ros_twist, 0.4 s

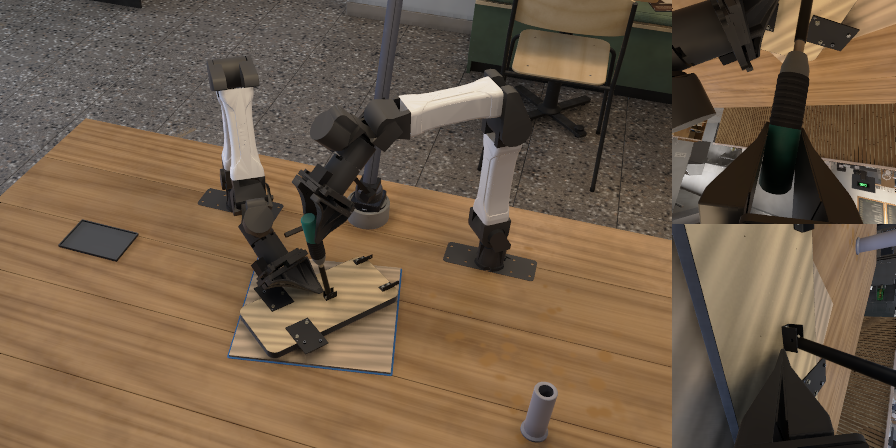R 303 -15 40, 39 73 -57, 27 50 82, 0. L 335 -11 215, 61 -41 -68, 56 83 1, 30. Camera 1355 363 1150, -73 -24 -64, -32 95 1

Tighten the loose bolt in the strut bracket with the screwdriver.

right_twist: {linear: {x: 0.000, y: 0.000, z: 0.000}, angular: {x: 0.00, y: 0.00, z: 0.00}}
right_gripper: {position: 0.000}
left_twist: {linear: {x: -0.060, y: 0.052, z: 0.020}, angular: {x: -0.37, y: -0.38, z: 0.02}}
left_gripper: {position: 0.020}
